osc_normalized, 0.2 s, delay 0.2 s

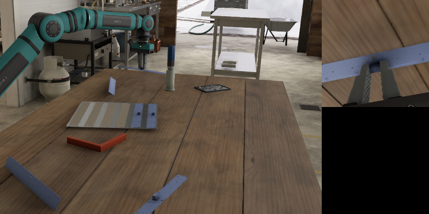R 793 664 57, 0 0 -100, -84 55 0, 17. Base. Camera 793 -1556 502, 4 96 -29, 100 -4 3

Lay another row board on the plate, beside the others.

[-0.066, -0.271, -0.007, 0.001, 0.001, -0.107, 1.00, 0.000, 0.000, 0.000]
